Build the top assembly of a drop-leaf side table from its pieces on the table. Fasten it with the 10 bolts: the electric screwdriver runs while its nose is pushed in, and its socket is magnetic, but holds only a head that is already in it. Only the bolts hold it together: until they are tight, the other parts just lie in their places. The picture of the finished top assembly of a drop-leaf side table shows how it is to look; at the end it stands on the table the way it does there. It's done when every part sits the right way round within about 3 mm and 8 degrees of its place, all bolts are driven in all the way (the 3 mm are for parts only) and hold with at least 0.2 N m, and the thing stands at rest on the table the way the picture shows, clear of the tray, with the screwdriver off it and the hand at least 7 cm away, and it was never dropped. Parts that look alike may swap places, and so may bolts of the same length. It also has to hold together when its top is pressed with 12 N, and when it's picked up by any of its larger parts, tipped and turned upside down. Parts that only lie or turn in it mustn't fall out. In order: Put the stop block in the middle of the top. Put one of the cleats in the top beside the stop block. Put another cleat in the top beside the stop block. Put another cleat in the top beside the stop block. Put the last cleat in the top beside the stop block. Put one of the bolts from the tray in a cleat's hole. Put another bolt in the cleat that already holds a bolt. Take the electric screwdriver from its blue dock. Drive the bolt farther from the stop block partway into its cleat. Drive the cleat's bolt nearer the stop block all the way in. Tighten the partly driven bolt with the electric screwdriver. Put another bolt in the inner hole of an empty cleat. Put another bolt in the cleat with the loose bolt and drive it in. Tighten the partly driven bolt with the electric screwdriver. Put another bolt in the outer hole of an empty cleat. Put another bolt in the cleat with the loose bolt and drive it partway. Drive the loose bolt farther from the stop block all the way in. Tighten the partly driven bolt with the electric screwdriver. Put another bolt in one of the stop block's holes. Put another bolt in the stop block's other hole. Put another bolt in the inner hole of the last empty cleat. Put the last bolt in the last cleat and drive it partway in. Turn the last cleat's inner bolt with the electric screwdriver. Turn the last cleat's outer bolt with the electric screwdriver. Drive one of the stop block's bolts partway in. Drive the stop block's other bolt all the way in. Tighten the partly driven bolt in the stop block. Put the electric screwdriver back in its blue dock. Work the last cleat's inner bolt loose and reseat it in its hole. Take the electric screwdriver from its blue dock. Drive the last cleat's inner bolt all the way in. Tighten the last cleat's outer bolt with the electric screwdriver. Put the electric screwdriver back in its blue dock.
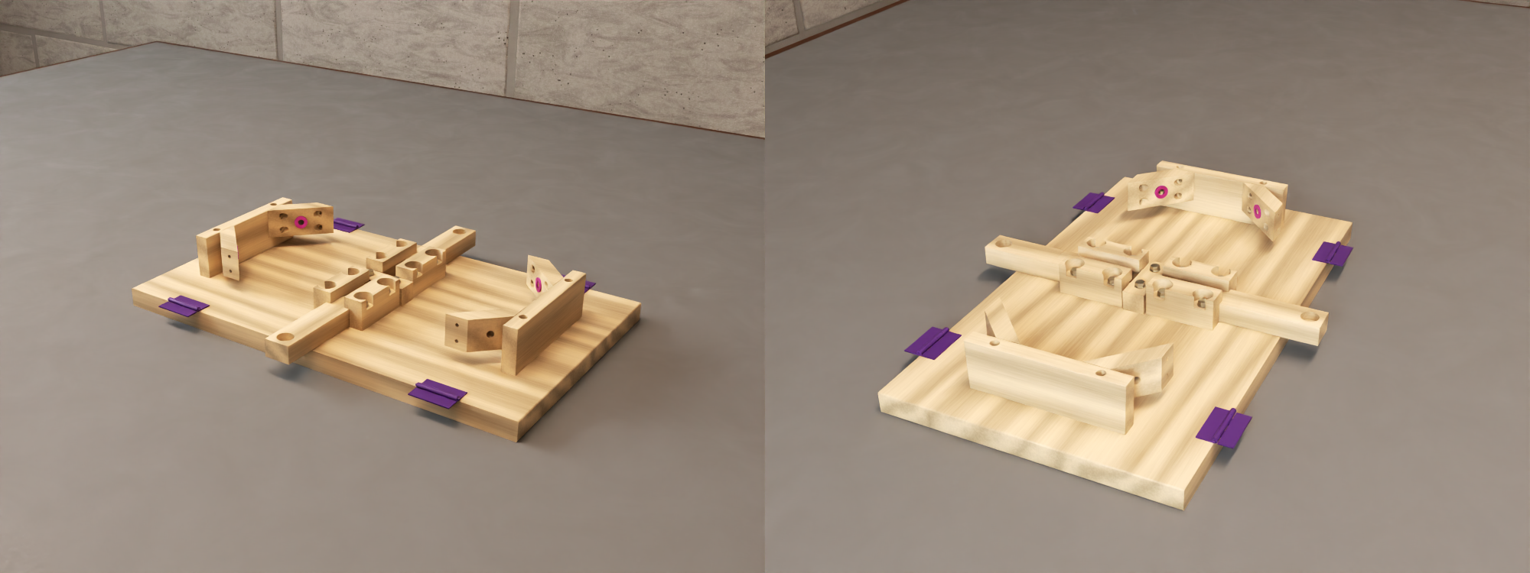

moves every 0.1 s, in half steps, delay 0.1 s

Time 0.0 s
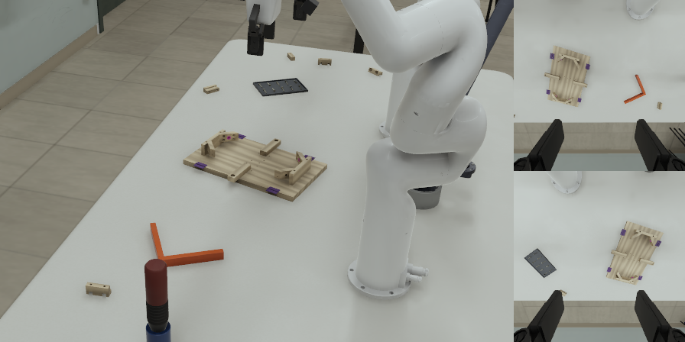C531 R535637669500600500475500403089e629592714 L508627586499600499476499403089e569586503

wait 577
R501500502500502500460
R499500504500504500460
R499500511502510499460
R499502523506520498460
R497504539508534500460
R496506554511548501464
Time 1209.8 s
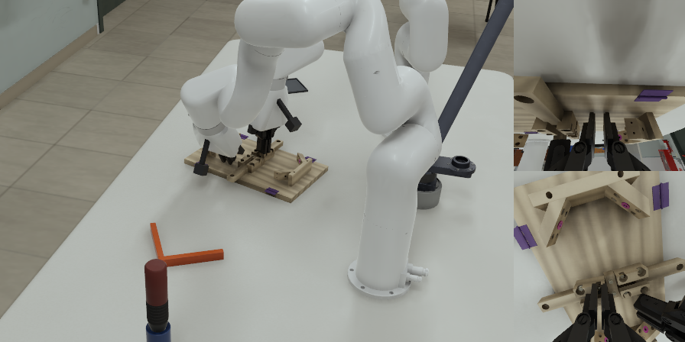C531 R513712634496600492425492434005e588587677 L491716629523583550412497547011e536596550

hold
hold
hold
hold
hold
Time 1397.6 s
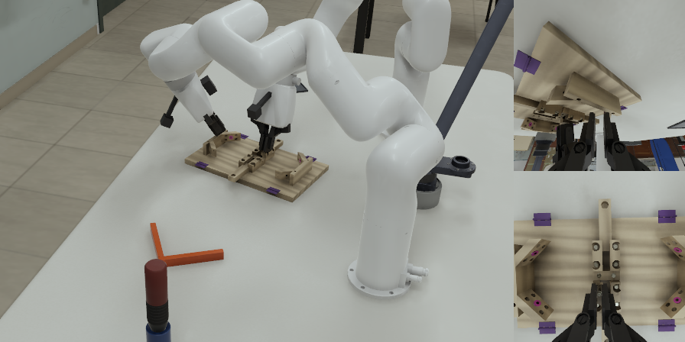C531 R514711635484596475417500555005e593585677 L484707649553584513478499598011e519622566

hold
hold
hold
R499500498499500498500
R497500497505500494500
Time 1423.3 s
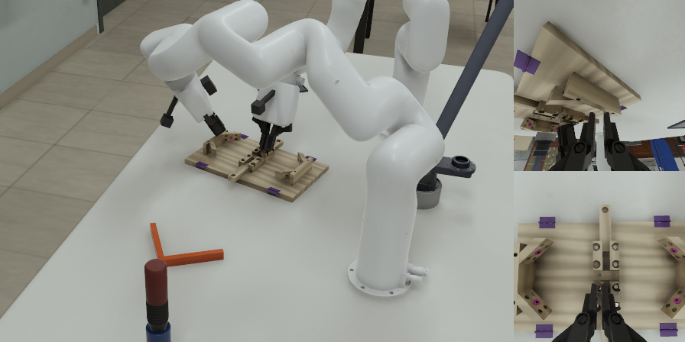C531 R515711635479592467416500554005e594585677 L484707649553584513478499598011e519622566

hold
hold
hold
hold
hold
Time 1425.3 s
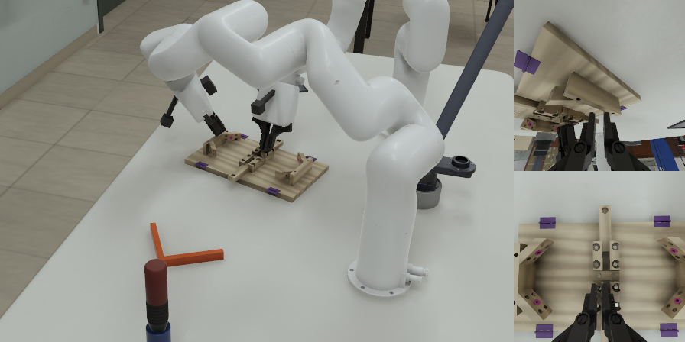C531 R515711635479592467416500554005e594585677 L484707649553584513478499598011e519622566

hold
hold
hold
hold
hold
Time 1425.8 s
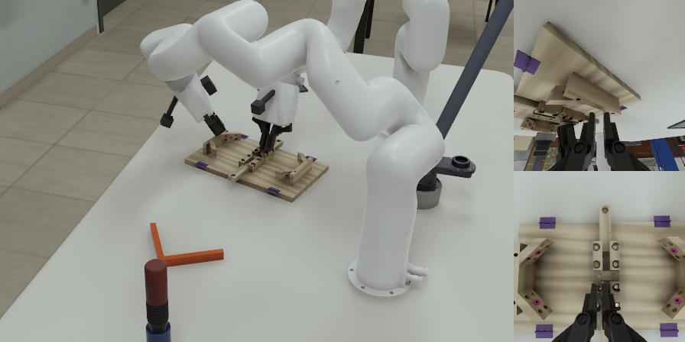C531 R515711635479592467416500554005e594585677 L484707649553584513478499598011e519622566

hold
hold
hold
hold
hold
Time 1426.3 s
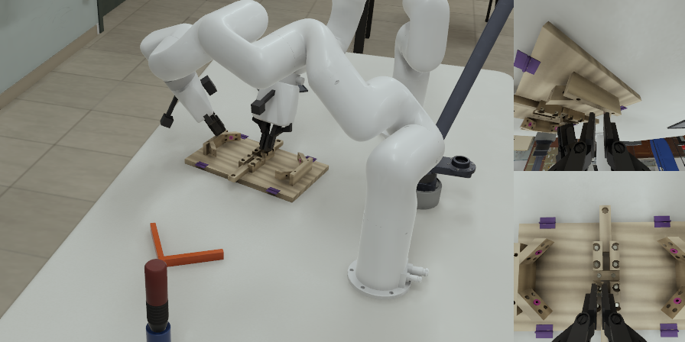C531 R515711635479592467416500554005e594585677 L484707649553584513478499598011e519622566

hold
hold
hold
hold
hold
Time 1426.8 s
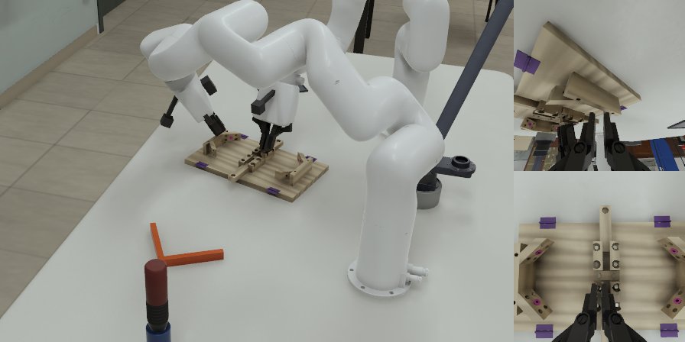C531 R515711635479592467416500554005e594585677 L484707649553584513478499598011e519622566

hold
hold
hold
hold
hold
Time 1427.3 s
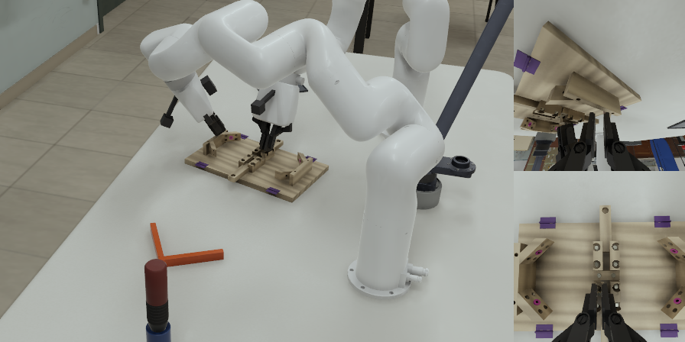C531 R515711635479592467416500554005e594585677 L484707649553584513478499598011e519622566

hold
hold
hold
hold
hold
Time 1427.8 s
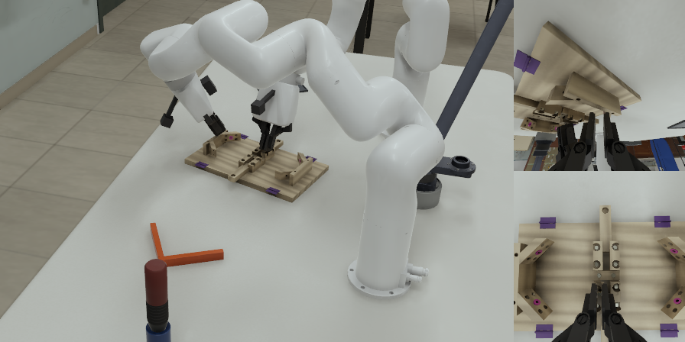C531 R515711635479592467416500554005e594585677 L484707649553584513478499598011e519622566

hold
hold
hold
hold
hold
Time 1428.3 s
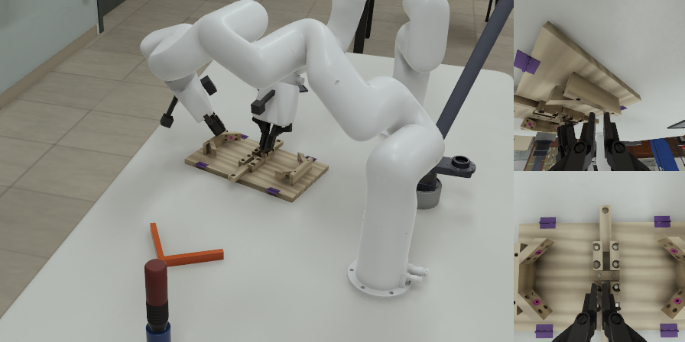C531 R515711635479592467416500554005e594585677 L484707649553584513478499598011e519622566

hold
hold
hold
hold
hold
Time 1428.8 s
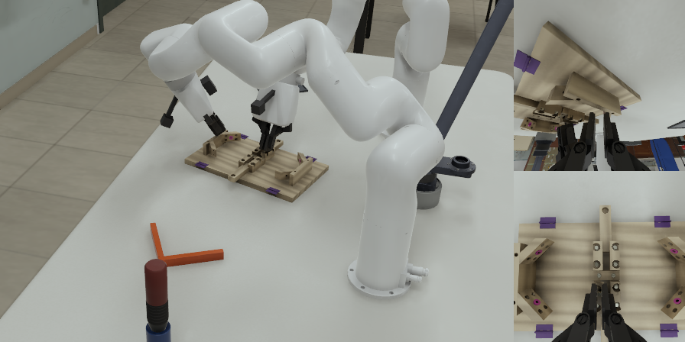C531 R515711635479592467416500554005e594585677 L484707649553584513478499598011e519622566

hold
hold
hold
hold
hold
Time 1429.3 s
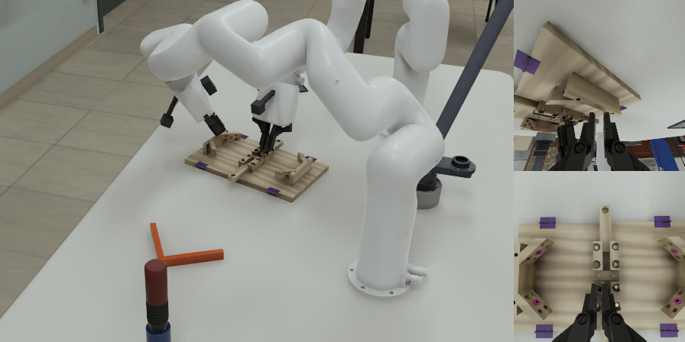C531 R515711635479592467416500554005e594585677 L484707649553584513478499598011e519622566

hold
hold
hold
hold
hold
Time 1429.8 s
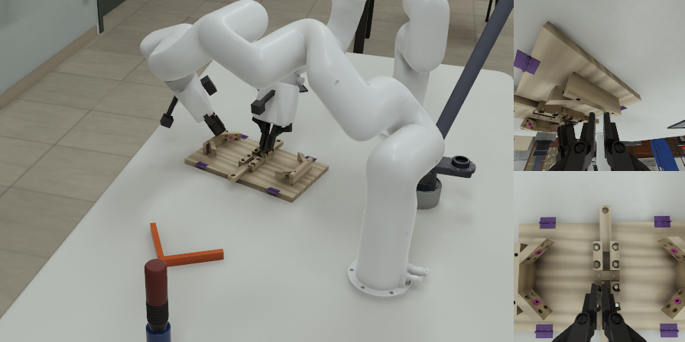C531 R515711635479592467416500554005e594585677 L484707649553584513478499598011e519622566

hold
hold
hold
hold
hold
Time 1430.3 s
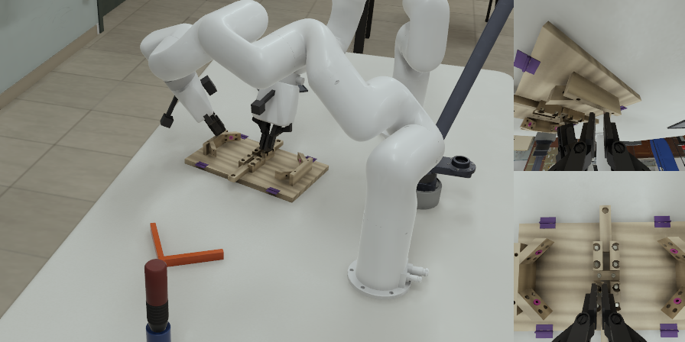C531 R515711635479592467416500554005e594585677 L484707649553584513478499598011e519622566

hold
hold
hold
hold
hold
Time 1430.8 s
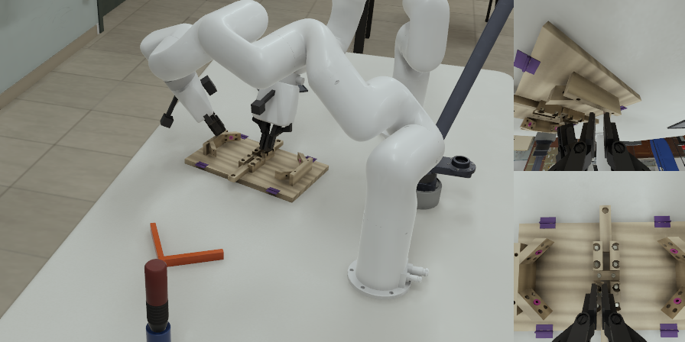C531 R515711635479592467416500554005e594585677 L484707649553584513478499598011e519622566

hold
hold
hold
hold
hold
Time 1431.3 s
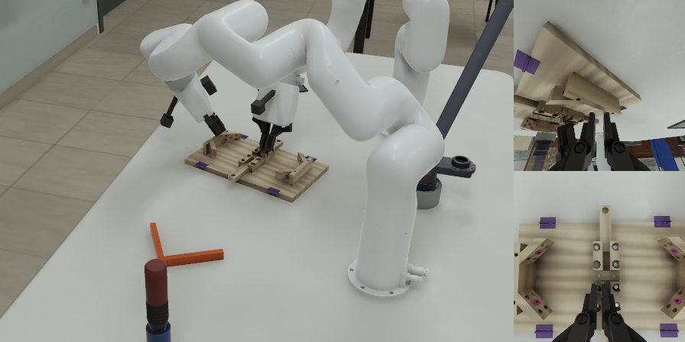C531 R515711635479592467416500554005e594585677 L484707649553584513478499598011e519622566

hold
hold
hold
hold
hold
